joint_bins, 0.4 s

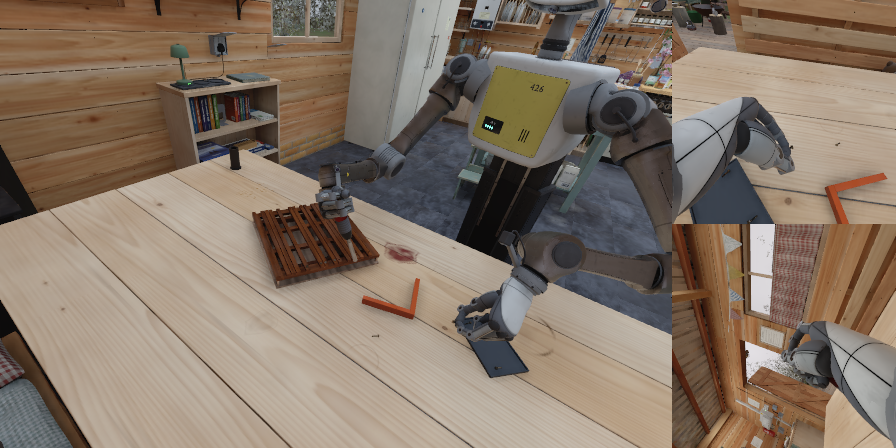R joints 38 9 -11 69 135 -41 1, 729 51 291, -19 85 50, 98 15 11, 0, tips 25 82 121, 25 85 103, 5 45 78, -12 38 71. L joints 16 53 -34 116 21 -63 109, 629 308 93, 29 -53 -80, -73 -66 17, 0, tips 19 -45 122, 20 -56 123, 7 -48 69, -11 -46 61. Torso joints 731. Base. Camera 1104 475 605, -50 -65 -57, -83 55 9

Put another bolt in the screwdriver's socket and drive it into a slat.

138 112 134 106 137 150 151 1 128 128 128 128 128 128 128 128 128 128 128 128 134 131 129 121 138 151 120 0 128 128 128 128 128 128 128 128 128 128 128 128 127 128 128 128
